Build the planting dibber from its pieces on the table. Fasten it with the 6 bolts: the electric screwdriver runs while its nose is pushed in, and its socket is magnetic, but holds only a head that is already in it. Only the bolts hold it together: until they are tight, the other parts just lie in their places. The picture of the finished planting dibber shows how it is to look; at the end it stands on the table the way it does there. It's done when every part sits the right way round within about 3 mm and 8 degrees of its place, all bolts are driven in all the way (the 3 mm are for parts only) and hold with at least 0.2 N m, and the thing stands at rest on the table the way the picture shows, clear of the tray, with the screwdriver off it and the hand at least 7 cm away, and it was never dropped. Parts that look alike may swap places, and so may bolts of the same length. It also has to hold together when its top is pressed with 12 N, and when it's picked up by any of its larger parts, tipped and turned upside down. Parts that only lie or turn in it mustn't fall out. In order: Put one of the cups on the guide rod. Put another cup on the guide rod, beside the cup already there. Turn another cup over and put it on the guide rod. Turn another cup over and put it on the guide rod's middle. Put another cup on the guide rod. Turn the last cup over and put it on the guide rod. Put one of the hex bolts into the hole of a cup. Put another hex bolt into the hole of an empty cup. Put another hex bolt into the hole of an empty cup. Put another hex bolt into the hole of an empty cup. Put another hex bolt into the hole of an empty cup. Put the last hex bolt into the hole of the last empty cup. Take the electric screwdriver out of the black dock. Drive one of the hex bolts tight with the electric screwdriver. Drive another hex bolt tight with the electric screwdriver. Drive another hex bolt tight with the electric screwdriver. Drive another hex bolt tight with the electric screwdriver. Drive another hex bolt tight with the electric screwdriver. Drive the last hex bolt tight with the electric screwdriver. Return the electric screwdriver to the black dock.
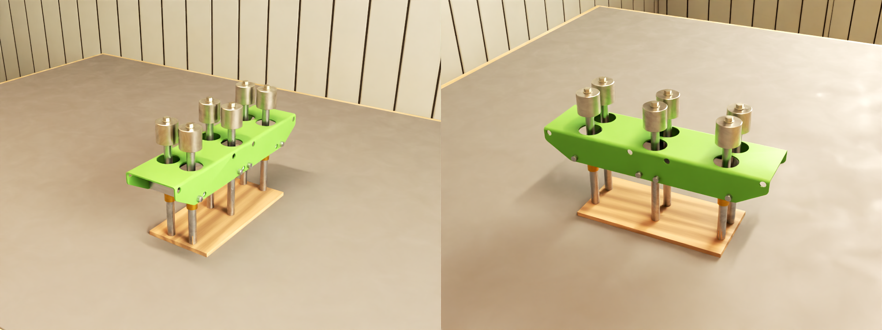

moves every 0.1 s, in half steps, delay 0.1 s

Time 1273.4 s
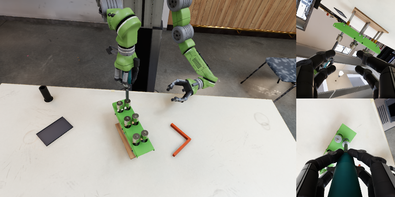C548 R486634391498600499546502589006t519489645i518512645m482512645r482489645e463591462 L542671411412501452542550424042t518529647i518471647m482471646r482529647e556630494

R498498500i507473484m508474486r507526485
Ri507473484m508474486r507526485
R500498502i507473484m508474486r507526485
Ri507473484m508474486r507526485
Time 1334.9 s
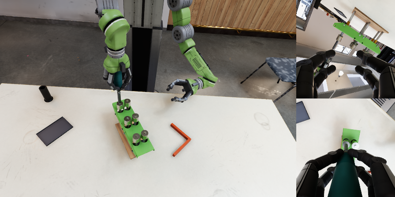C548 R477634386498600499581502558006t519490645i518512645m482512645r482489645e460591460 L542671411412501452542550424042t518529647i518471647m482471646r482529647e557630494

R498500502i508473485m508474486r508526485
R500500504i508473485m508474486r508526485
Ri508474485m508474486r508526485
Ri508474485m508474486r508526485
